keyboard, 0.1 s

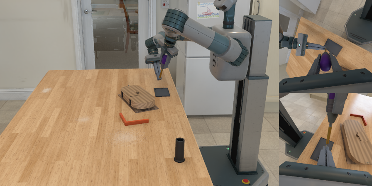R 124 708 2092, 19 77 -60, -96 0 -29, 2. L 146 589 2011, -15 87 48, 60 46 -66, 34. Base. Camera 1562, 0 36 93, 100 1 0

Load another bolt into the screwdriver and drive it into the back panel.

L> f2 w2 x10
